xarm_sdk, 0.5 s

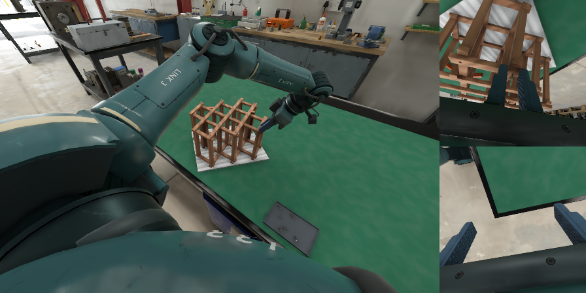R 398 -290 270, 0 0 -100, 100 0 0, 110. L 550 239 183, -11 53 -84, -97 -24 -3, 16. Base. Head 41 45. Camera 91 53 550, 54 46 -71, 65 -76 0
right.set_servo_cartesian([397.7, -290.0, 270.3, -179.9, 0.1, 90.1])
right.set_gripper_position(848)
left.set_servo_cartesian([549.9, 239.0, 182.8, -178.2, 32.5, -75.1])
left.set_gripper_position(124)
base.move(0.0, 0.0, 0.0)
head.move(40.9, 44.9)

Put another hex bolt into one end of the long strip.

right.set_servo_cartesian([397.7, -289.9, 270.2, -179.8, 0.3, 89.9])
left.set_servo_cartesian([550.4, 236.8, 187.8, -178.1, 32.4, -75.1])
base.move(0.1, -0.1, 0.0)
head.move(40.8, 44.9)
